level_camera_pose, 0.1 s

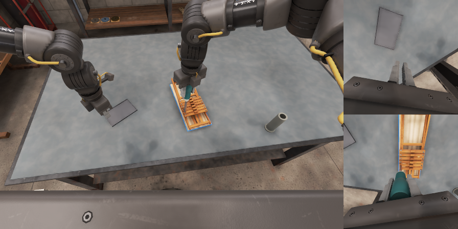R 64 502 420, 0 100 1, 86 0 51, 34. L -263 542 341, 0 100 0, 71 0 -70, 9. Base. Head 0 58. Camera 695, 0 85 53, 100 0 0
R516625355500600501586500551034 L434635335500600500571500430009 B500500500 E500500

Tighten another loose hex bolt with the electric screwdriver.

R516625355500600501586500551000 L434635335500600500571500430010
